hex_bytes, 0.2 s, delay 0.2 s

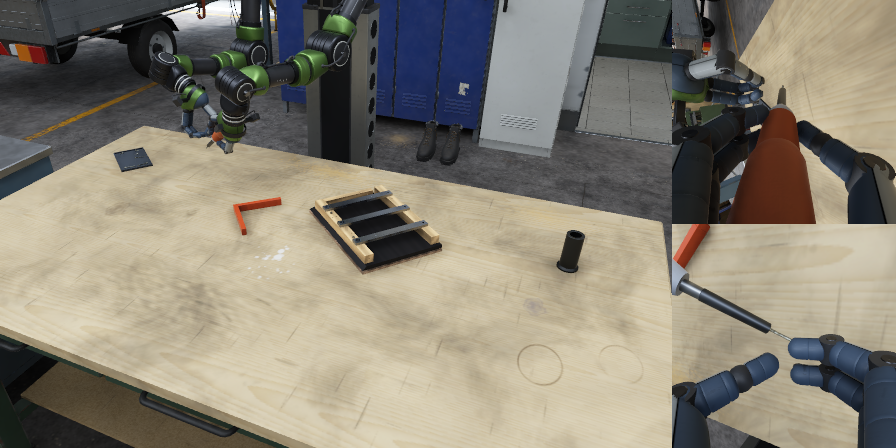R -394 646 1528, 24 90 -35, -91 34 24, 7, tips 0 -13 130, 12 12 131, -12 12 130. L -331 604 1426, -48 57 67, 32 82 -47, 19, tips 0 16 144, 12 -21 146, -12 -19 146. Base. Camera 764, 0 53 85, 100 0 0

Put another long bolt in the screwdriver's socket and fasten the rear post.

800800800800800800F0E800800800800800800800800800800800800800800800F73800800800800800800800800800800800800
